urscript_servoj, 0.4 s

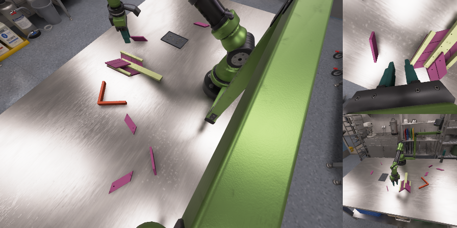R joints -18 49 -23 69 -5 74 -64, 545 29 842, 5 -6 -100, -63 78 -8, 28. Camera 11 450 1282, 21 -34 -92, -85 -52 0
servoj([-0.3078, 0.8475, -0.4060, 1.2058, -0.0923, 1.2876, -1.1146])
rq_move(179)

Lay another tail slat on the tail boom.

servoj([-0.0979, 0.9547, -0.3903, 1.0375, -0.0746, 1.4124, -1.1981])
rq_move(152)
